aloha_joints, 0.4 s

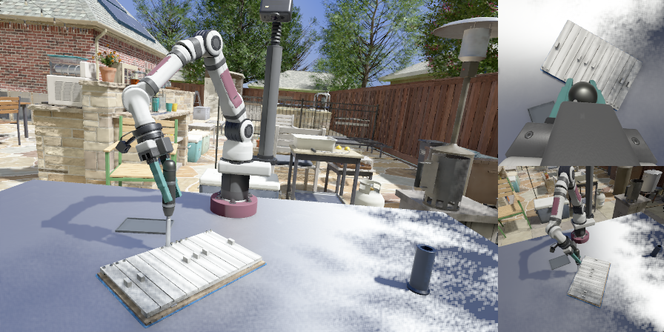R joints 36 28 104 10 71 -145, 353 -132 156, 14 42 -90, 95 -30 0, 31. Camera 1064 57 396, -98 -1 -21, -3 100 7
[0.630, 0.494, 1.811, 0.166, 1.232, -2.537, 0.39]

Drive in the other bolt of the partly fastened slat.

[0.626, 0.498, 1.821, 0.174, 1.212, -2.533, 0.00]
